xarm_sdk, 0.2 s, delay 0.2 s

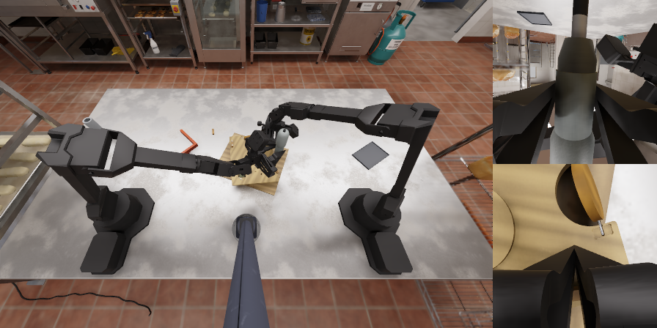R 385 -71 809, 5 34 -94, 99 -15 0, 0. L 245 -120 938, 50 -84 -19, 86 51 0, 29. Head 0 60. Camera -93 0 1412, 50 0 -87, 0 -100 0
right.set_servo_cartesian([385.1, -71.3, 808.9, -179.9, -20.2, 81.2])
right.set_gripper_position(0)
left.set_servo_cartesian([244.8, -120.1, 938.0, -178.8, 79.2, 121.9])
left.set_gripper_position(376)
head.move(0.0, 59.9)

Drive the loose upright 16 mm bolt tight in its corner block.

right.set_servo_cartesian([384.9, -71.6, 809.0, -179.8, -20.2, 81.3])
left.set_servo_cartesian([242.5, -121.7, 938.0, -187.1, 79.2, 124.2])
left.set_gripper_position(247)
